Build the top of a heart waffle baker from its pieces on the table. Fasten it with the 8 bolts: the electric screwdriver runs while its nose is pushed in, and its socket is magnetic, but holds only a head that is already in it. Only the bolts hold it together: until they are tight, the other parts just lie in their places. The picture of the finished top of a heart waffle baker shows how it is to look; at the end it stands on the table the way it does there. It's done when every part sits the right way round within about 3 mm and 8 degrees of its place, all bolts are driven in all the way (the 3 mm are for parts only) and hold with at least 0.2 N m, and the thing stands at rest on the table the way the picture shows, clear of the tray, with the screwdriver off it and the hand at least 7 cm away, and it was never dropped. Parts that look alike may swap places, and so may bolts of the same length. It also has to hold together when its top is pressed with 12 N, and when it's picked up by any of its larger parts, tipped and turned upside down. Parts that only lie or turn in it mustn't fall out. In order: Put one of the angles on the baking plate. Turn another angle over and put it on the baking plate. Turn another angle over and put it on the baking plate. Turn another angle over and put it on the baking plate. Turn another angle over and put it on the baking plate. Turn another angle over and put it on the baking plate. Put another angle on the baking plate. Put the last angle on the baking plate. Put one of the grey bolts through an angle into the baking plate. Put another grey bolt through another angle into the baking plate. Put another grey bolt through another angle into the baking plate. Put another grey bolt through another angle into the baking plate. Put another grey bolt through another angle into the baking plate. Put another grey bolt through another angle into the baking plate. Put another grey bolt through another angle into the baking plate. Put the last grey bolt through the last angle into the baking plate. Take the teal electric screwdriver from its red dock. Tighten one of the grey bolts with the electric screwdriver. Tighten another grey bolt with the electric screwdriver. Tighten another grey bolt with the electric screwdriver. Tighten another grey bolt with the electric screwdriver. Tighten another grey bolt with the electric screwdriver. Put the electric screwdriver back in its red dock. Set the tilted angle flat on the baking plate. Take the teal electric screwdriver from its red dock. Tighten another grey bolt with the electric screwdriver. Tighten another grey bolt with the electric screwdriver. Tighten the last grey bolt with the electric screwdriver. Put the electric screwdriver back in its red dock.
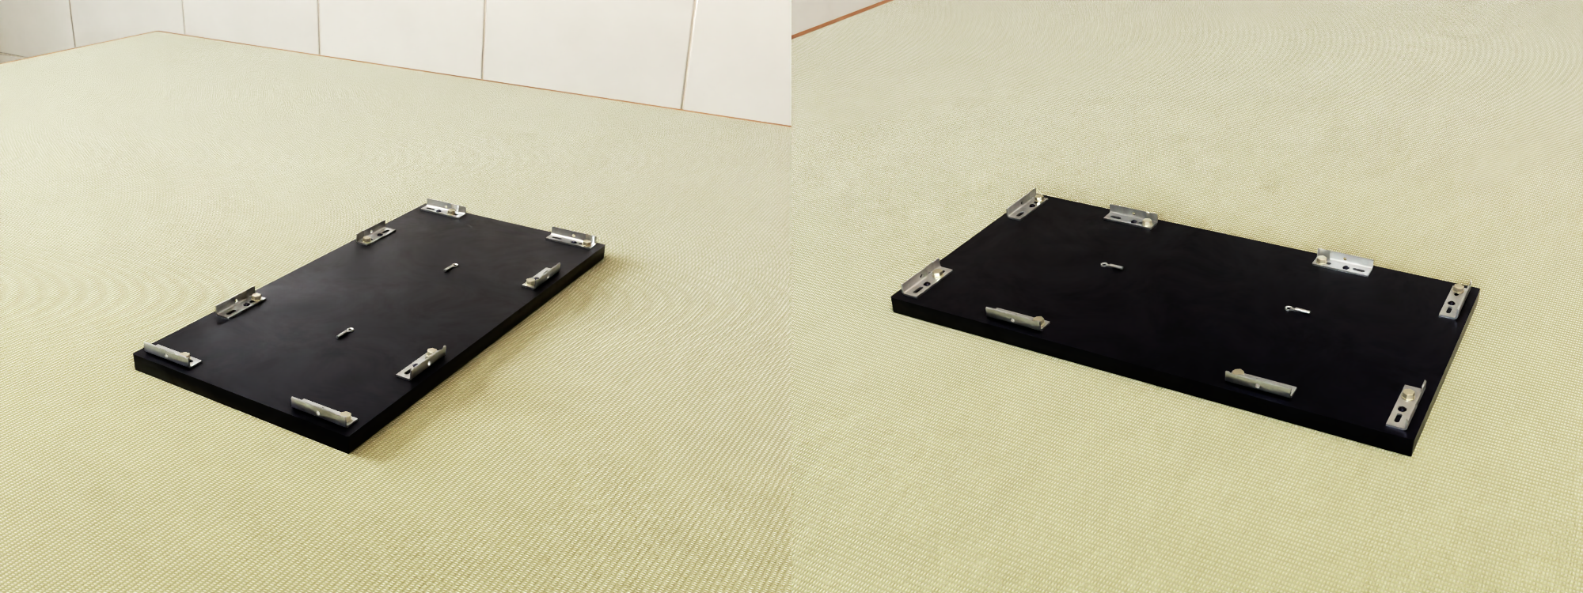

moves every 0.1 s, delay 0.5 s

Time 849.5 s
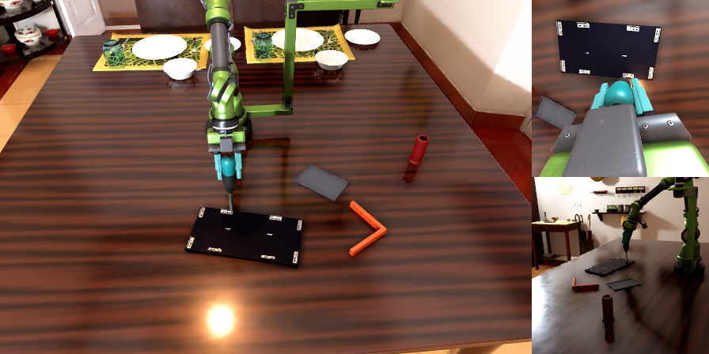C544 R474675434503594467400500491040e466582520

R500499501
R500497501
R501494501
R501492500
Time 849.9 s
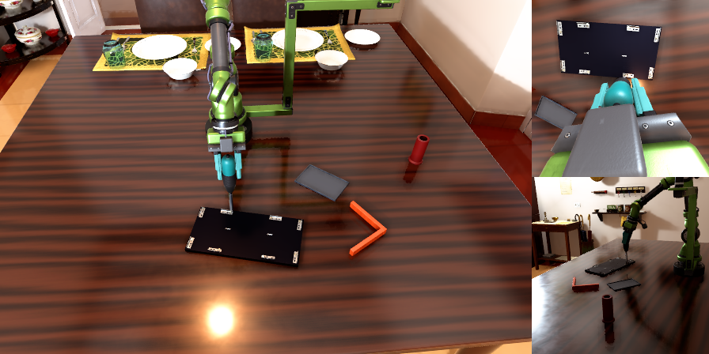C544 R474675434503594466400500491040e466582520

R500491498
R499491494
R498490491
R499491491
